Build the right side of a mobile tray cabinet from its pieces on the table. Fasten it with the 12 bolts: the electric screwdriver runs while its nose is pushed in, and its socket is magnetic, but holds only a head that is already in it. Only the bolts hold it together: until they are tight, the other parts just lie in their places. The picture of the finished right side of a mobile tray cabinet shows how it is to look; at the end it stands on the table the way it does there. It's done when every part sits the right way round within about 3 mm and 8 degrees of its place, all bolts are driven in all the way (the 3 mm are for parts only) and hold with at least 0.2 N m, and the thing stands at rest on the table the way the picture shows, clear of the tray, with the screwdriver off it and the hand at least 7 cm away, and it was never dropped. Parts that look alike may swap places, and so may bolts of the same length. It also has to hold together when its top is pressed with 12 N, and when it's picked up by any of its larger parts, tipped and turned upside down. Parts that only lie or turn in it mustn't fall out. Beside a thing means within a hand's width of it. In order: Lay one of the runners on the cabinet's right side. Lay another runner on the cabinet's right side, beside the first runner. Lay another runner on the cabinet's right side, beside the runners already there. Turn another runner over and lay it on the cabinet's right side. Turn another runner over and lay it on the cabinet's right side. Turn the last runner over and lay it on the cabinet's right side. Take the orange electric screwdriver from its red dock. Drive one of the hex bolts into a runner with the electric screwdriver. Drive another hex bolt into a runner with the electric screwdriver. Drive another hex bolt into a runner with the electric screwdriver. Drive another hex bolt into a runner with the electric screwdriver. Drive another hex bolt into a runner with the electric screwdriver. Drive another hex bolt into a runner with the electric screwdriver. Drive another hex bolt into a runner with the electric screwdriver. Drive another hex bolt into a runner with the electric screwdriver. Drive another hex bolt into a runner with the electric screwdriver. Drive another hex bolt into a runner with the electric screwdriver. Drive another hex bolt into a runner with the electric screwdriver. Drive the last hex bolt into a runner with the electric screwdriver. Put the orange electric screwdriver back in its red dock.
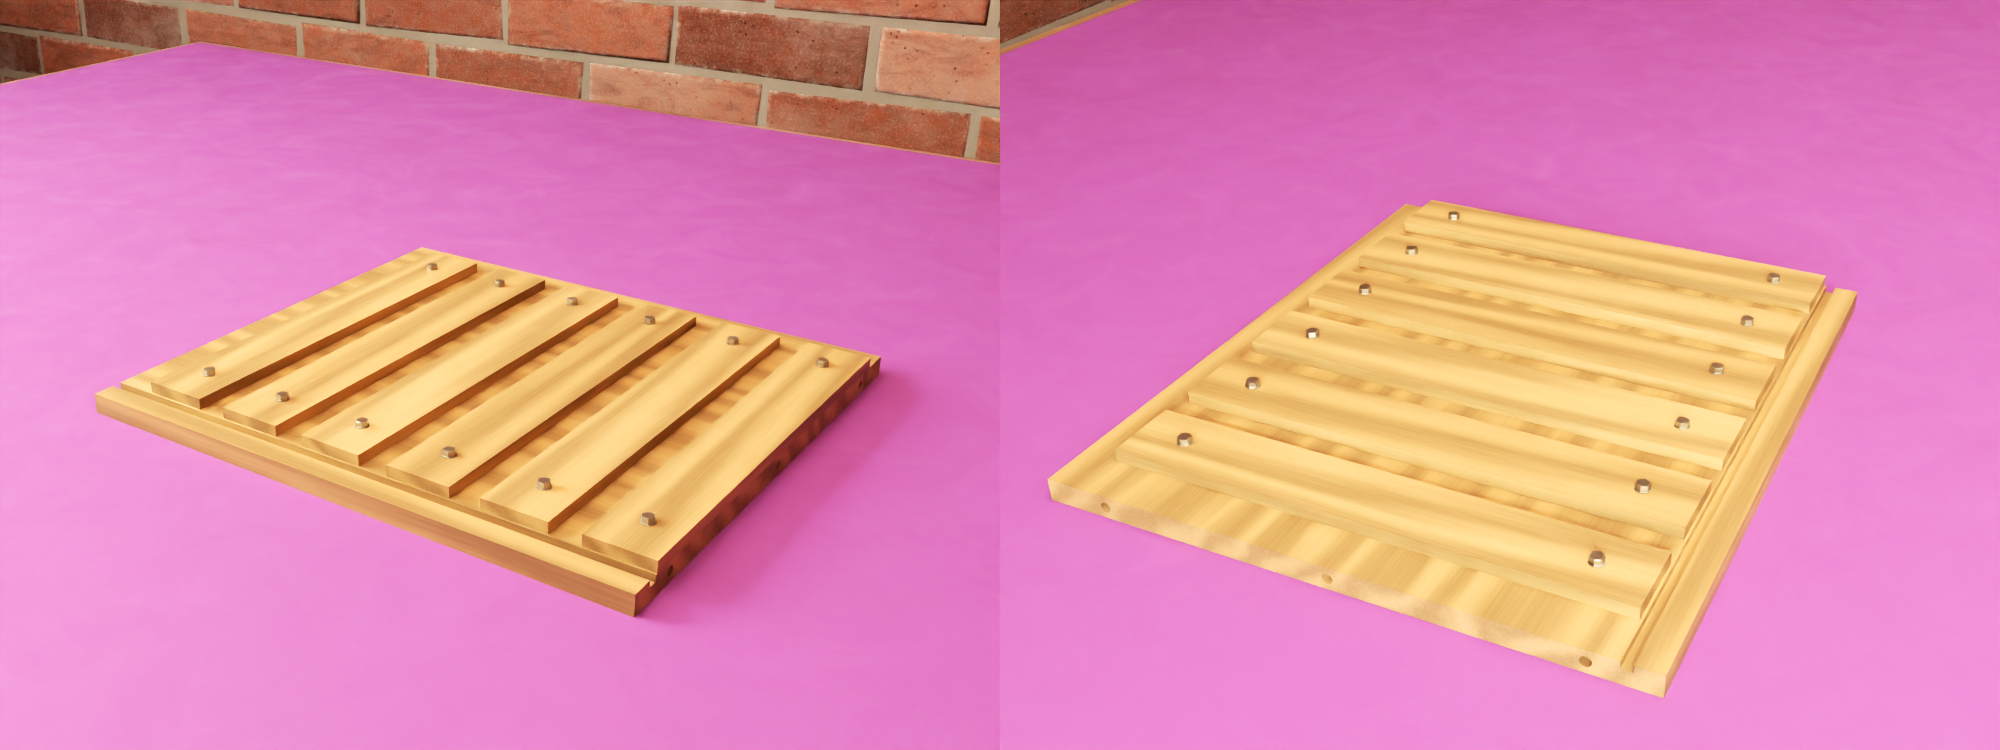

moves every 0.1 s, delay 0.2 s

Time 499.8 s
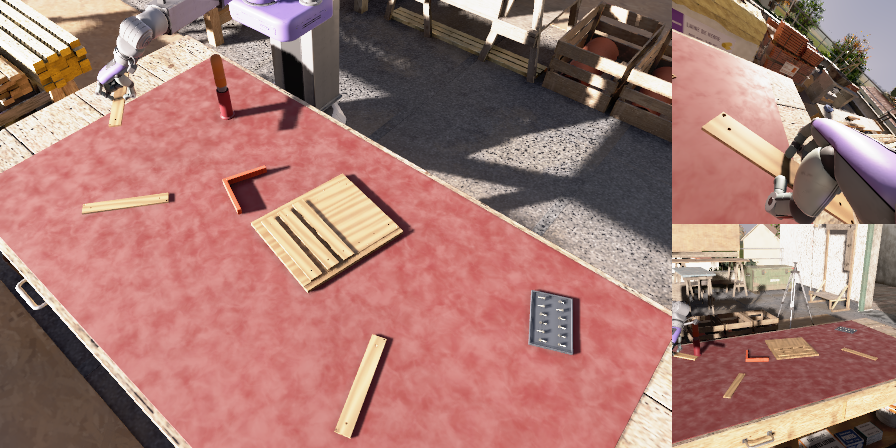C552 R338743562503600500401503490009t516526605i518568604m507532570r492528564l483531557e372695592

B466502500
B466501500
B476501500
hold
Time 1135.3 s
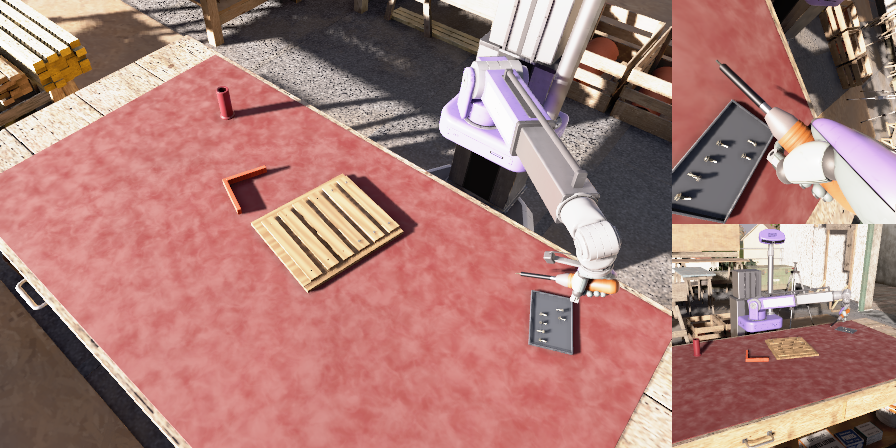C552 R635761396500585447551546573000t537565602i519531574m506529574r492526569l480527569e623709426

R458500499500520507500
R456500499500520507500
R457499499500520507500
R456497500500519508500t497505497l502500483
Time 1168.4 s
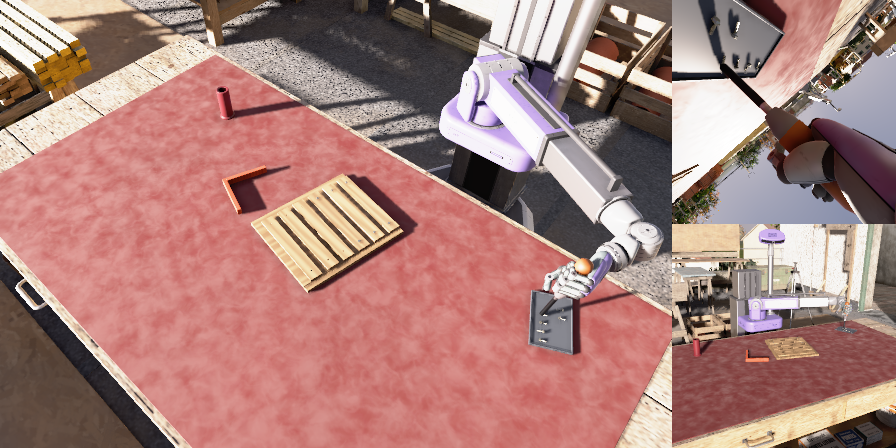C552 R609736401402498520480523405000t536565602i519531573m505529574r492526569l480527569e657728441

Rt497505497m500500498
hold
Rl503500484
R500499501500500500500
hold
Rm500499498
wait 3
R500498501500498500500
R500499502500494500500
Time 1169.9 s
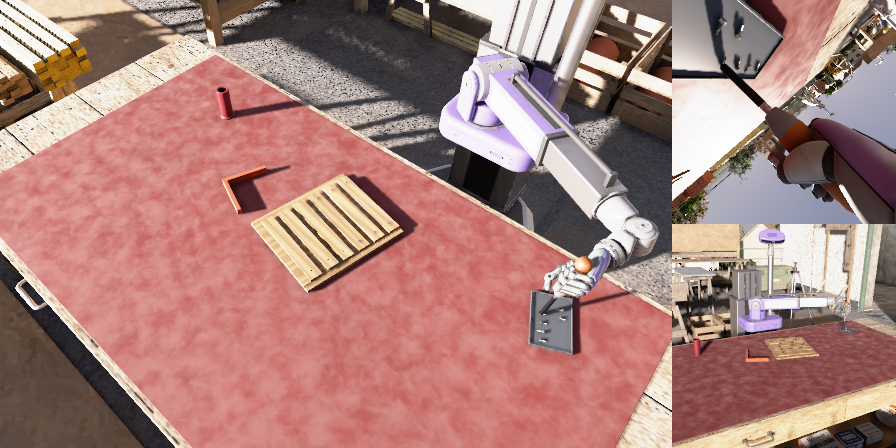C552 R609736401401498512488523403000t536565602i519531573m505529574r492526569l480527569e656728445

R506499504
R507499504t498504497r500503484
R507499505
R507499505m501500497
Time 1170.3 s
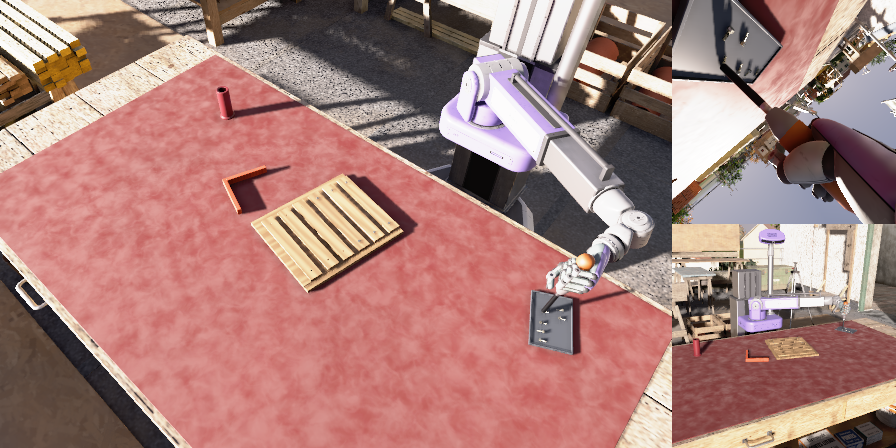C552 R612736402400498505494523403000t536565601i519531573m505529574r492526569l480527569e656728450

R507499504
R507499504
R507499504
R507499504m500500498
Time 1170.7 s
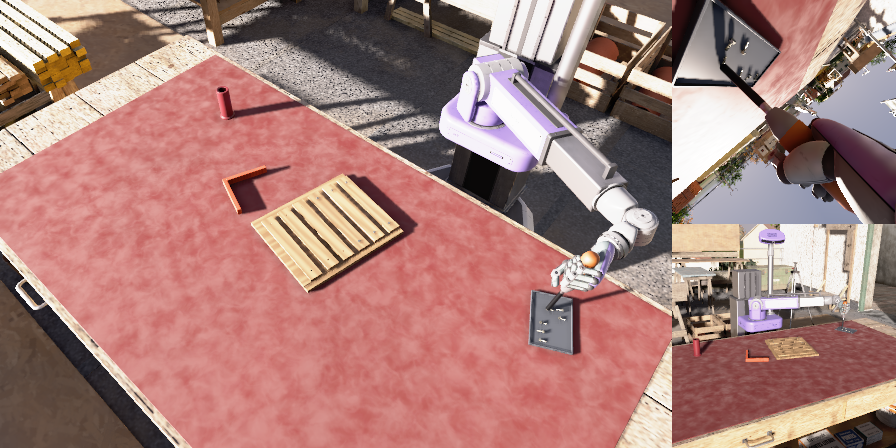C552 R614736403400498505494523403000t536566601i519531573m506529574r492526569l480527569e658728451

R507499504t498504499
R507499505
R507499505m499500498l504501484
R507499504
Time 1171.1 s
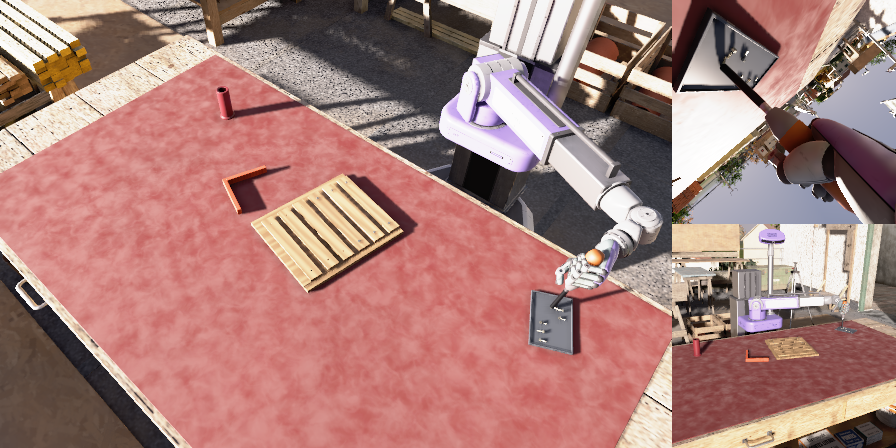C552 R617736405400498505494523403000t536565602i519531573m506529574r492526569l480527569e660728452

R507499504
R507499504l503500484
R507499504
R507499504t498505497
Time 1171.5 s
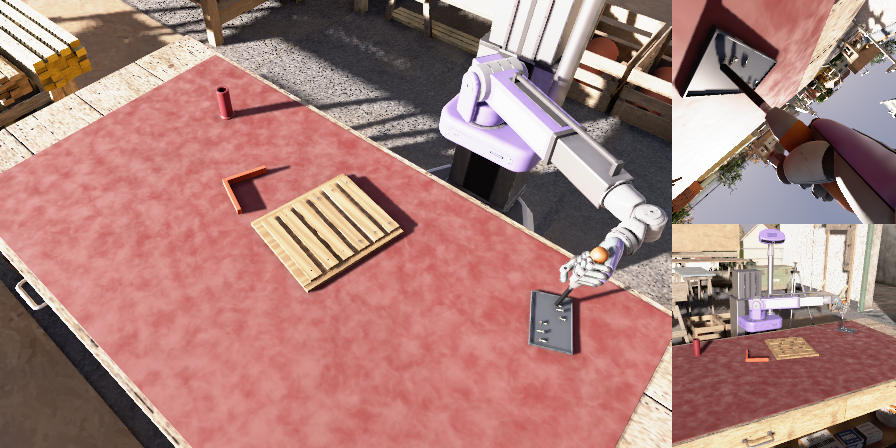C552 R620736406400498505494523403000t536565602i519531573m505529574r492526569l480527569e663728454

R507499505l503500484
R507499505
R507499504m501501498
R507499504
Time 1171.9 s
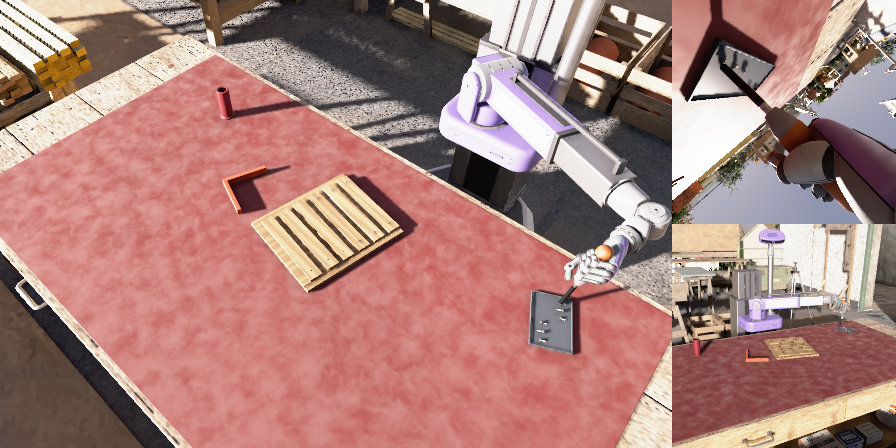C552 R623736408400498505494523403000t536565602i519531573m505529574r492526569l480527569e665728455

R505499504500499500500
R503499504500497500500l502500484
R502499503500495500500m500500498
R501499503500494499500t498505497
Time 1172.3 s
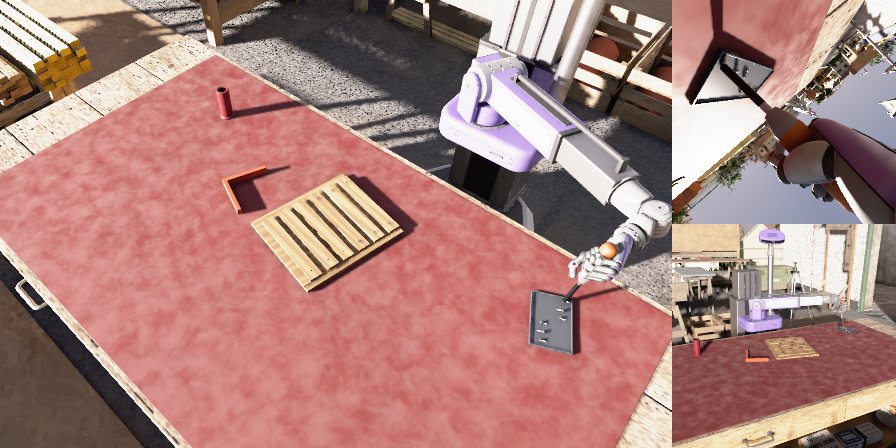C552 R625736409400498504495523403000t536565602i519531573m506529574r492526569l480527569e667728456

R501499502500494499500l503500484
R501499501500494500500
R502499501500495500500
R502499501
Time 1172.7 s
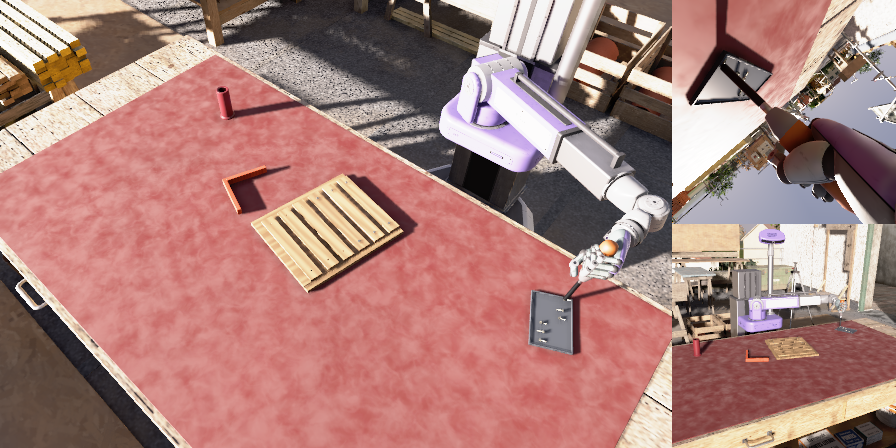C552 R626736409400498497503523403000t536565602i519531573m506529574r492526569l480527569e666728461

R502499500m500499498
R502499500
R502499500
hold
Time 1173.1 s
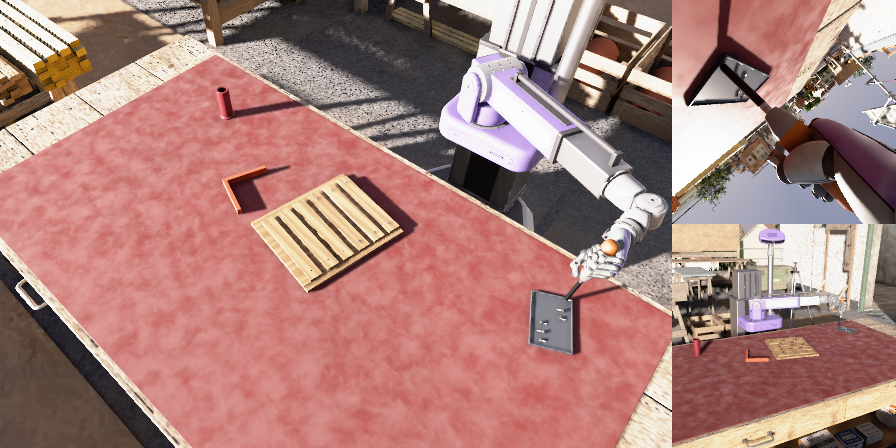C552 R627736409400497494506522403000t536565602i519531574m506529574r492526569l480527569e666729462

R501499501m499500497
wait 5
Rm501500498
R499499500l504501484
R498499499
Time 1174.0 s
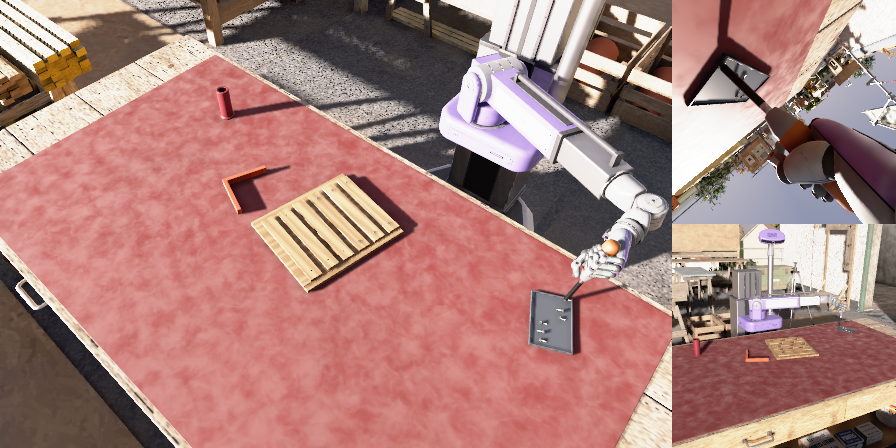C552 R627736409400496494506523403000t536565602i519531574m505529574r492526569l480527569e666729462

R498498499
R498496500t498505496l503500484
R496494500500500497500
R493493501501500494500
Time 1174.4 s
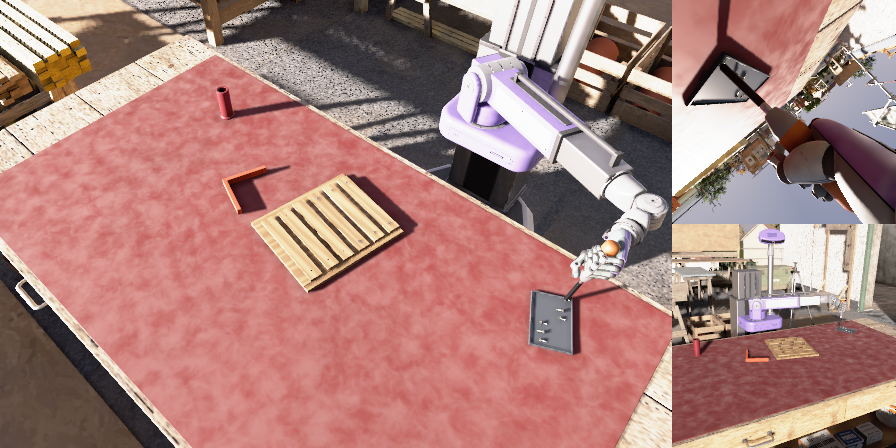C552 R627735408400497493506523403000t536565602i519531573m506529574r492526569l480527569e665728462

R488495500501500489500t498504498
R483498500501500484500
R481501499501501482500r499503484
R483502499501501481500l502500484
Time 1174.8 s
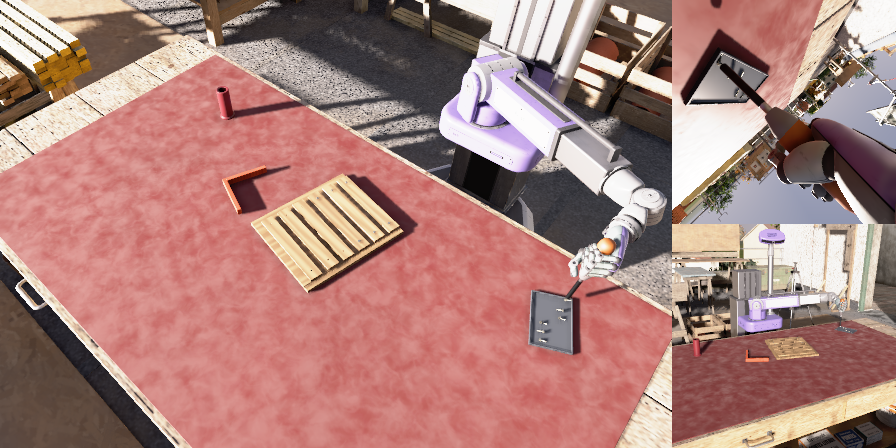C552 R623735408401510493509524403000t536566601i519531573m506529574r492526569l480527569e661722461

R485504499501500481500
R486507500500500480500
R486509502500500480500t498504498
R487511502499501480500i500499488r500503484
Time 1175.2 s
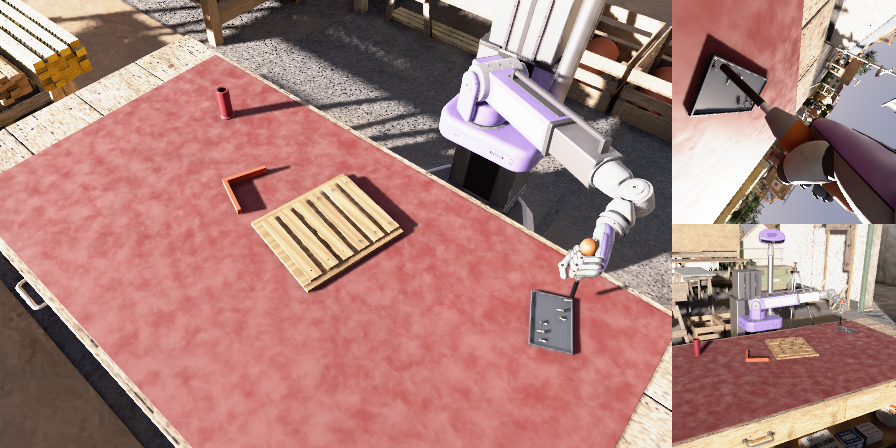C552 R617737407405531494513523404000t536566601i519531573m506529574r491526569l480527569e654717460

R489512502498501481500m499500498l503500484
R490513502498501481500
R491515503498500480500
R490516504497500481500m500500498
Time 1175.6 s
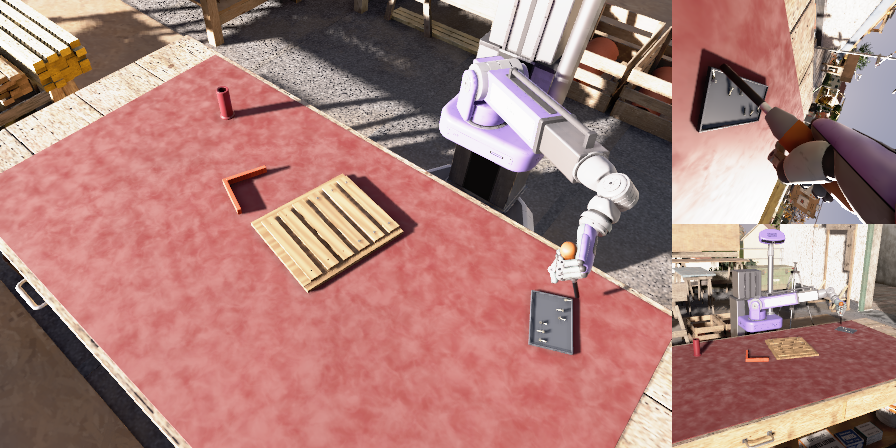C552 R613743407416554495517518403000t536566601i519532573m505529574r492526569l480527569e644713461

R491516504497500483500t498504499
R492515504497501485500
R494511503498501488500
R496507502498500491500i501499489
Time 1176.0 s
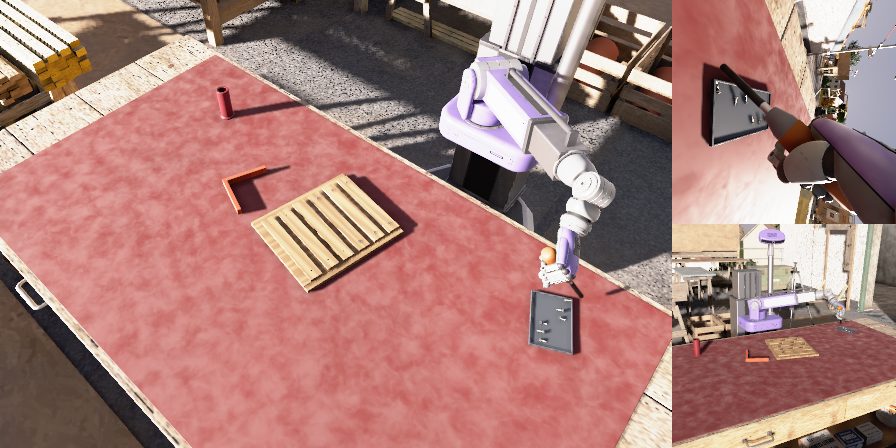C552 R610752409432573493520509403000t536565602i519532573m505529574r492526569l480527569e632715463

Rm501500498
Rt498505497
R500498501
hold
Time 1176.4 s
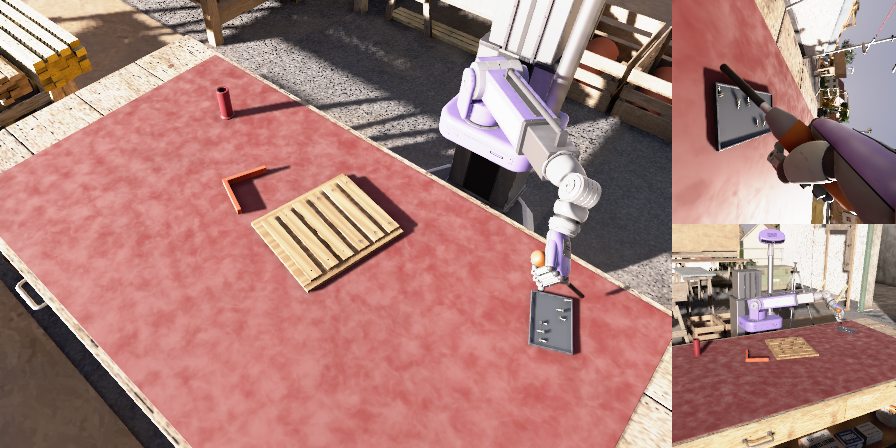C552 R609754409438578492521506402000t536565603i519532574m506529574r492526569l480527569e629716464

hold
Rt498505496
hold
Rm500500498
Rl504501484
hold
Rt498504498
Rl503500484
hold
Ri501498488
Rm499500498l503500484
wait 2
Rl502500484
Rt498504498
hold
Ri502499488m501500498r500503484
Rl503500484
hold
R499499501
R497500501498499498500
R494502500495497496500i501499488
R489506499492494494500
R485510497488492492500
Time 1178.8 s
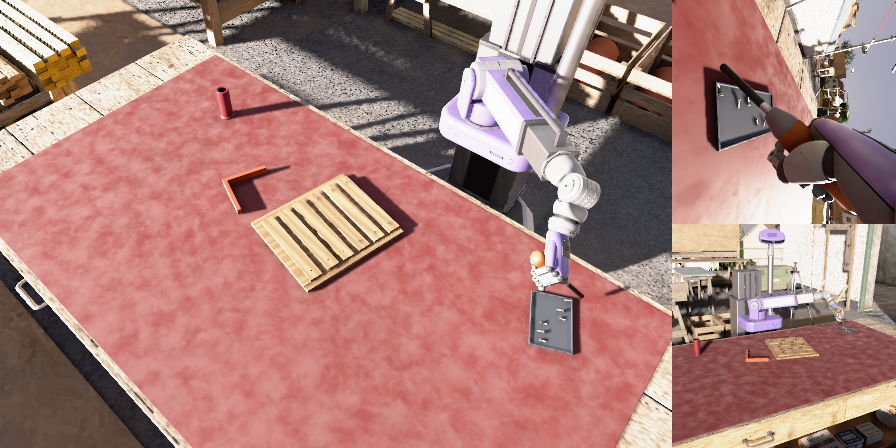C552 R608755409438578491521506402000t536565602i519531574m506529574r492526569l480527569e628716465

R484512496486490491500
R484512496485490490500l503501484
R484512496485490490500
R484511495485490490500i500500488
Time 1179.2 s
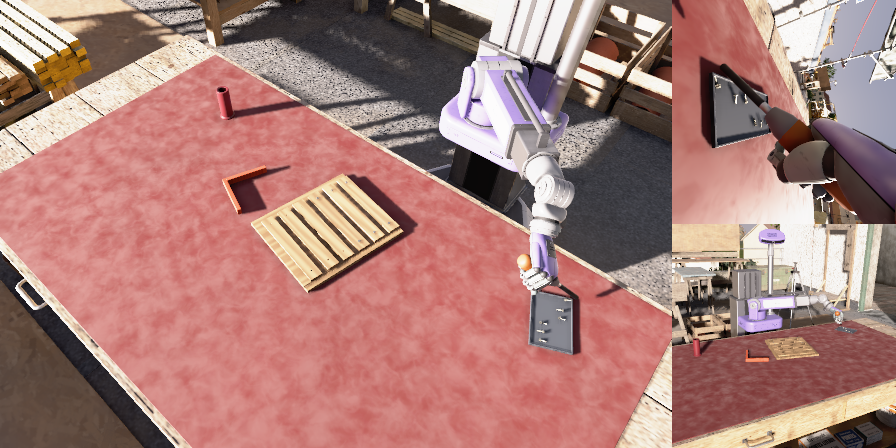C552 R604759406447581474531490405000t536565602i519531574m506529574r492526569l480527569e618722470

R485511495485490490500
R485509495486491491500m499500498
R488506497490494493500l503500484
R493503498494496496500
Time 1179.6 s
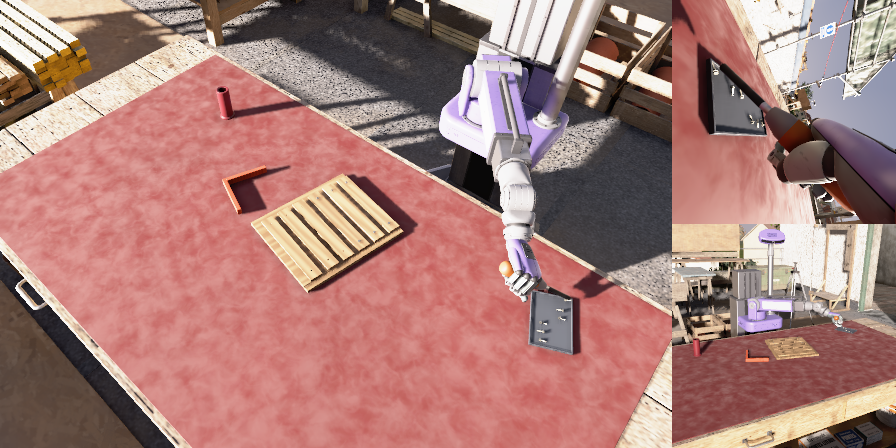C552 R599764403462580453540468414000t536565602i519531573m506529574r492526569l480527569e606732476

R498502500497498498500
R500503501
R500503502
R500502502m501500498
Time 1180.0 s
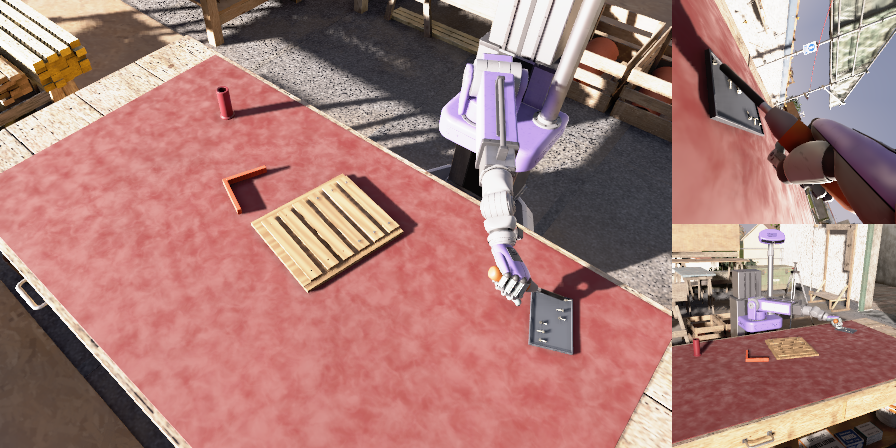C552 R596766402470576442543457421000t536565602i519531573m505529574r492526569l480527569e599739477

R500501502
R500501502t497504498i501500489
R501500503
R502500503
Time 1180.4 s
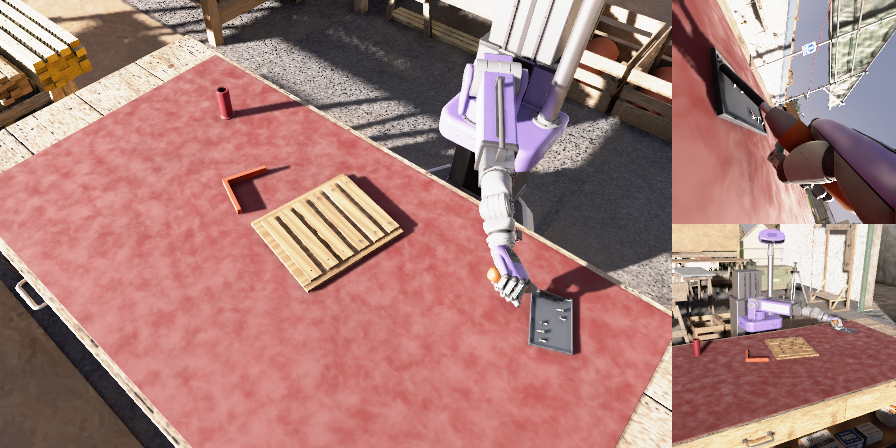C552 R596768402470576442543457421000t536565602i519531573m506529574r492526569l480527569e599739477

R502499503
R501499503l502500484
hold
hold
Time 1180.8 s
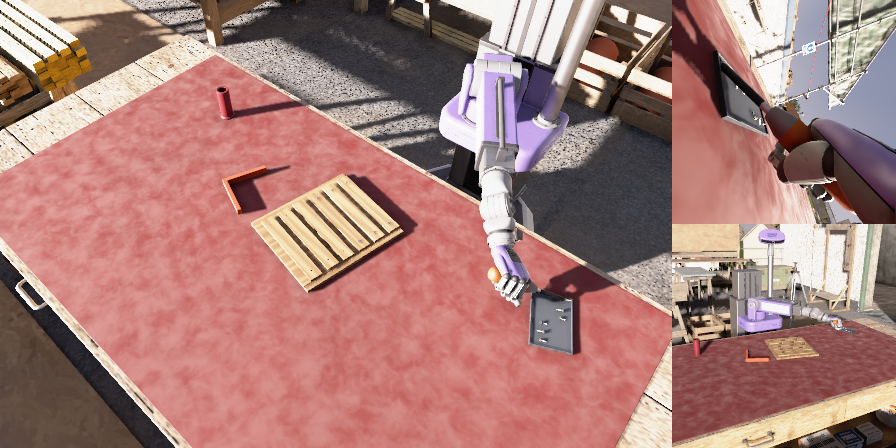C552 R597768402471576442543457421000t536565602i519532573m506529574r492526569l480527569e600740478

Rt498504498i502499489
Rl503500484
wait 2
Rt498504498
Rm499500497
Ri501499489
hold
R501499501
Rm500500498
R502499501
R503498501
R504498500m501500498
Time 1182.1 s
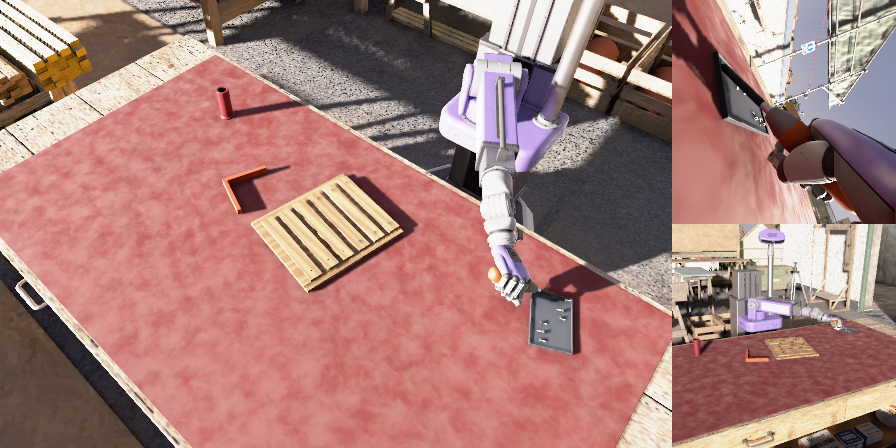C552 R597768403471577443542456421000t536565602i519532574m505529574r492526569l480527569e600740478

hold
R502499502504501500500
R501501504510504500500
R501501505511504500500
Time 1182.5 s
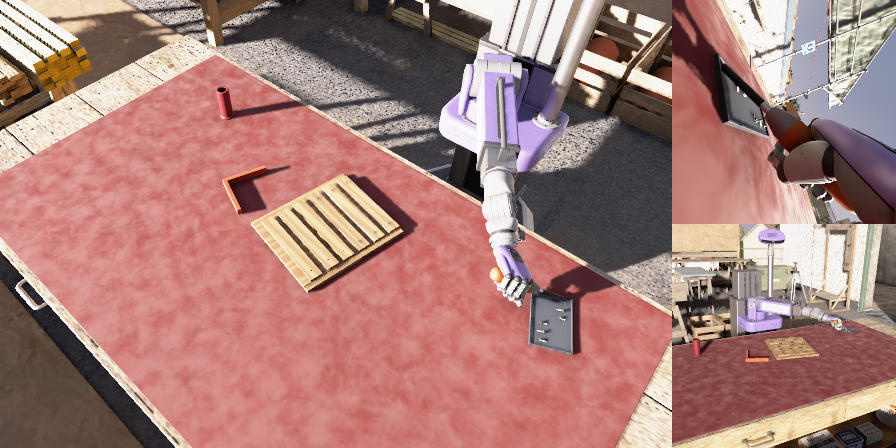C552 R598768402471577443542457420000t536565602i519532574m506529574r492526569l480527569e601739478

R500500504i500499489
R500500502502501501500r499503484
hold
hold
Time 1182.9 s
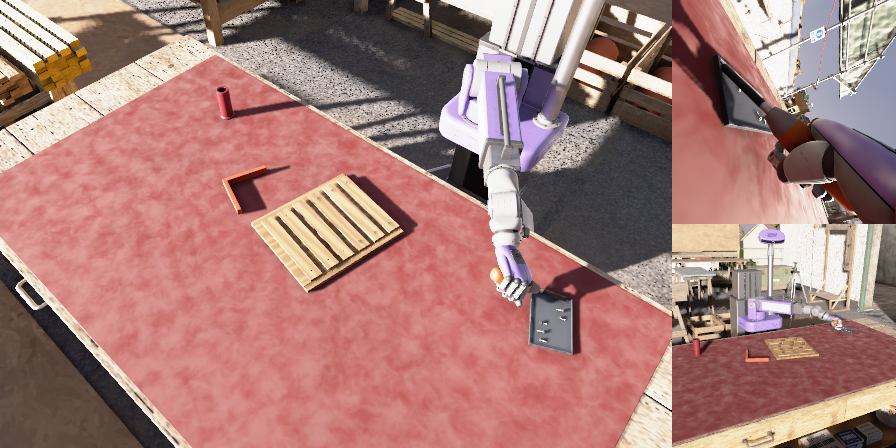C552 R598769404470583452538465415000t536565602i519532574m506529574r492526569l480527569e602736476

hold
Rm499500498
Rr500503484
R500499502t499504497
R497498502i501499489m500500498
R495499503502501502500
R495500505507503501500l504500483
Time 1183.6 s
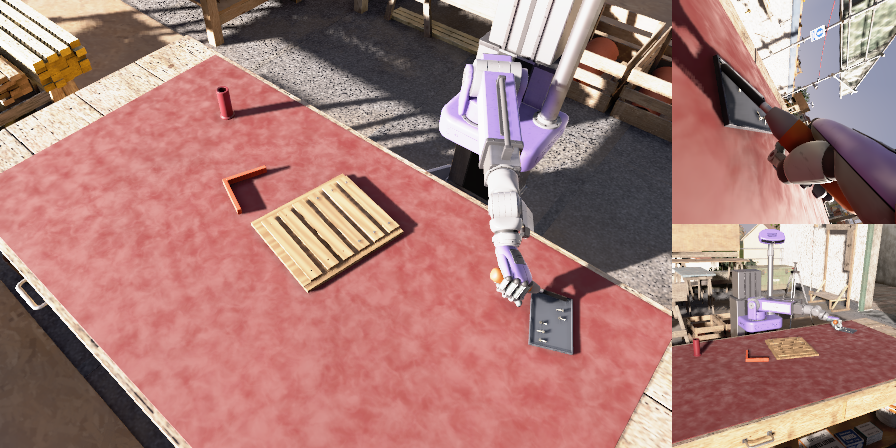C552 R598769404470583453538465414000t536565602i519532574m505529574r491526569l480527569e602736476

R497501506512506500500
R500500505510505501500
R504498503m501500498
R505498501l503500483
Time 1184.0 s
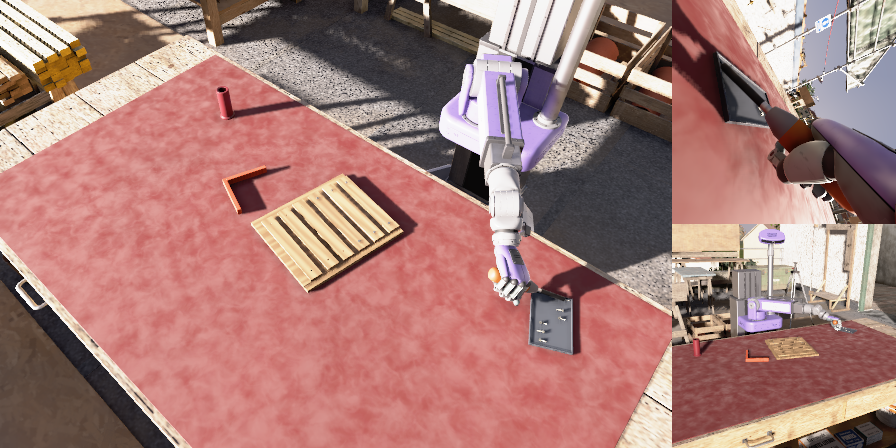C552 R597770405468587463533474409000t537566601i519532573m505529574r492526569l480527569e603733474

R504499501502500501500i501498489
R502499503507502500500
R500500505511505500500l503500484
R497499505509504501500
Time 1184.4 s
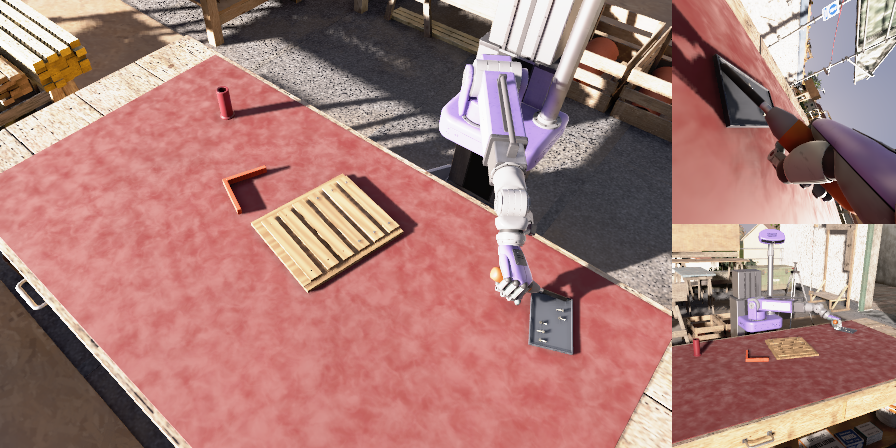C552 R598770406467589467531477408000t537566601i519531574m506529574r492526569l480527569e605731472

R494499505506503501500
R495499505508504501500m500500498
R497499506512506500500t498504498
R502499505510505500500i501499489l502500484
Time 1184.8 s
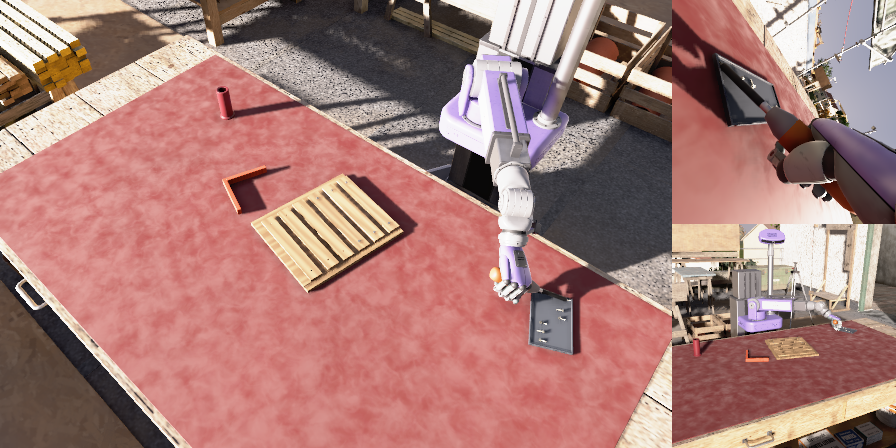C552 R597771408466591478527486405000t537565601i519531573m506529574r492526569l480527569e605729470

R504499502505502501500
R505499501m499500498
R504499501502500501500
R502500503506503500500l503500484
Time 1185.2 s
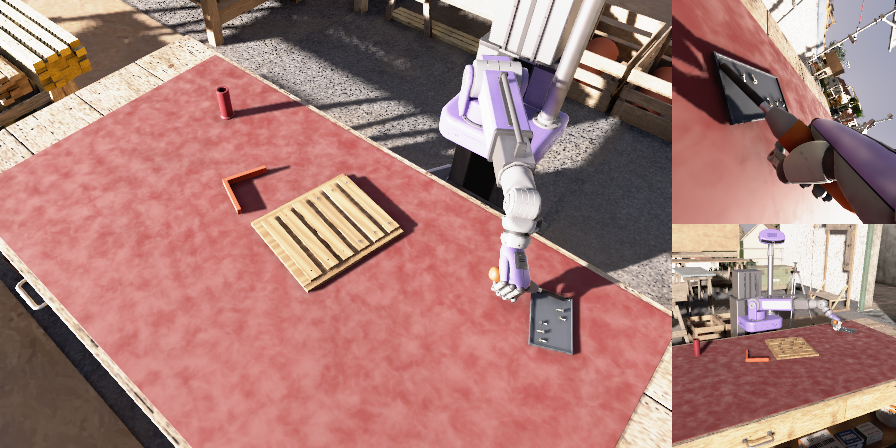C552 R597771410466594490521498402000t537565601i519531573m506529574r492526569l480527569e607726466

R501500505511505500500
R498499504509504501500t497505498r500503484
R495498502506502501500
R495497504508504501500m501499498
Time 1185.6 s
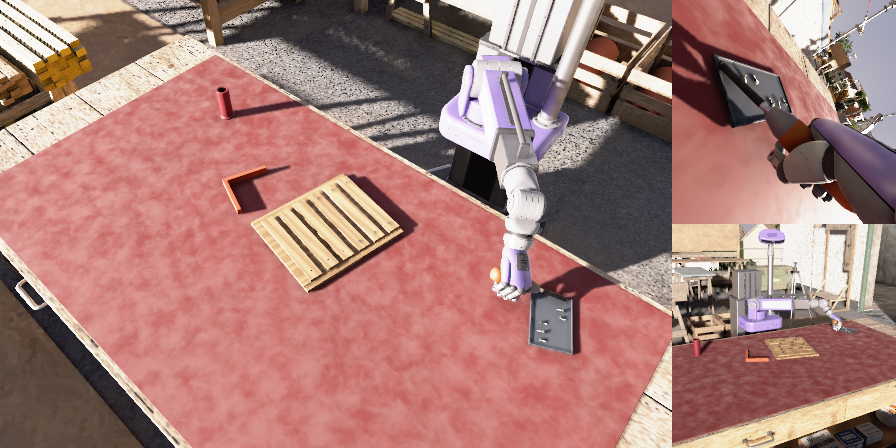C552 R597771411467594501516506402000t537565601i519531573m505529574r492526569l480527569e608724462

R498498506513506501500
R502498505511505501500
R504498503
R505499502
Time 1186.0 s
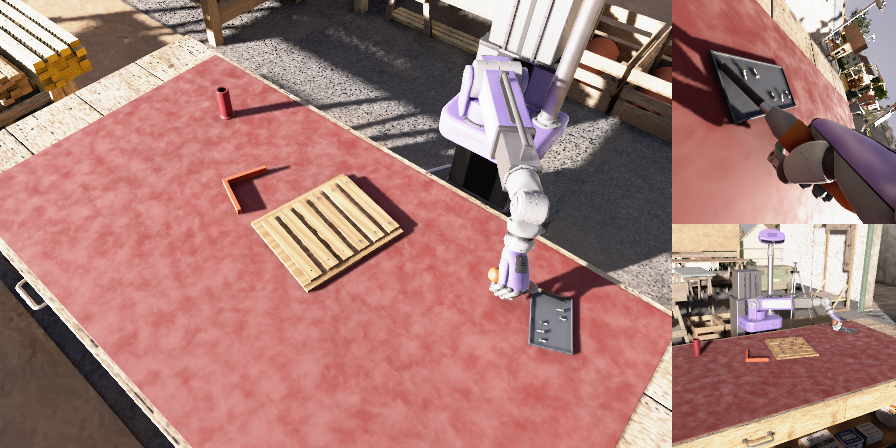C552 R596771413467593514511519402000t536565602i519531573m506528574r492526569l480527569e608721457

R504499501501501501500m500500498
R502499503506503501500
R502498505511505500500
R501497504509504500500i501500489
